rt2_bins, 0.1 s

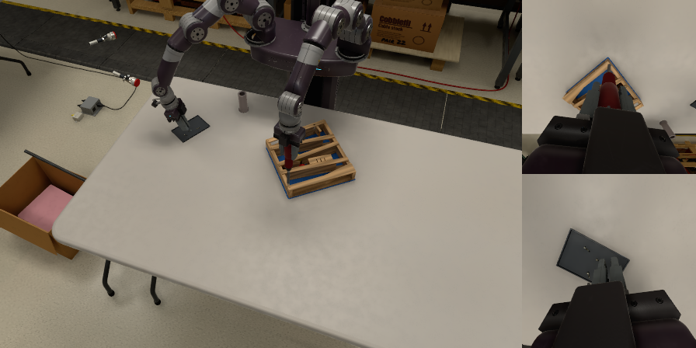R 364 -444 60, -4 29 -96, 99 12 0, 10. L 551 76 260, 2 0 -100, -23 -97 0, 34. Base. Camera 1487 335 1372, -58 -23 -78, -32 95 -4

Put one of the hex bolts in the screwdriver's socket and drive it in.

0 128 128 128 128 128 128 228 129 129 125 128 128 128 188 128 128 128
